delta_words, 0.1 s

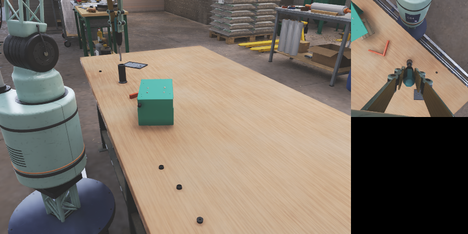R -295 240 1444, 0 100 0, -83 0 55, 34. Base. Camera 538, 0 46 89, 100 0 0

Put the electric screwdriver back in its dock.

R down 9 tipaway 0 close 14 B500500500
